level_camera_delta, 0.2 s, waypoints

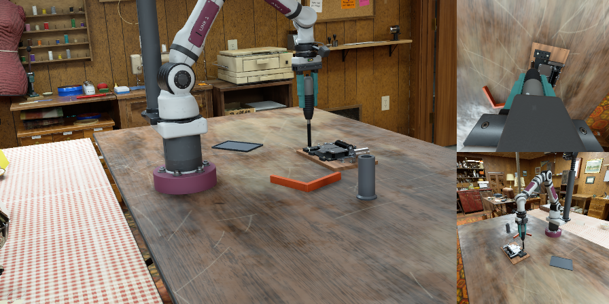R 219 281 1623, 0 100 -1, 91 0 42, 32. Camera 450, -2 25 97, 100 7 0

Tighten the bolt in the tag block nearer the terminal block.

R500501500500500500468
